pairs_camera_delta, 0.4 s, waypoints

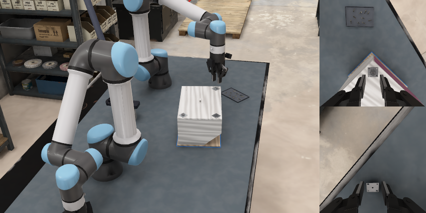R -285 459 1378, 6 84 53, -41 -47 79, 39. L 295 -148 1950, 6 85 53, 61 39 -69, 32. Camera 1143, -6 -85 -53

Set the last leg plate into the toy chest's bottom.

R: position x=+0 y=+12 z=+7 rotation rx=-0.5 ry=-0.5 rz=-0.1 | L: rotation rx=+0.0 ry=+0.0 rz=+0.0
